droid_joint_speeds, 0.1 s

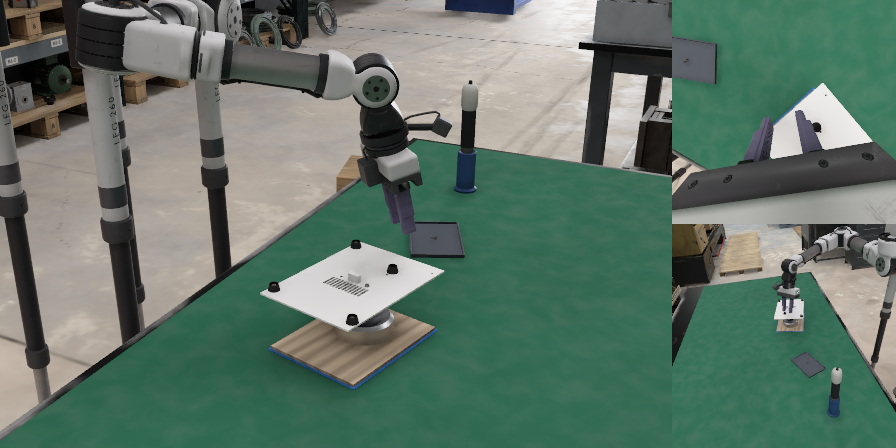R joints 80 97 -98 114 -84 67 -15, 685 -146 156, 15 17 -97, 73 -68 0, 32. Torso joints 678. Base. Camera 1153 -1236 670, -43 81 -40, 88 47 -1

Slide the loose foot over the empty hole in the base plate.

[0.09, -0.17, 0.03, -0.41, 0.18, 0.10, -1.03, 0.71, 0.000, 0.000, 0.000, 0.00]
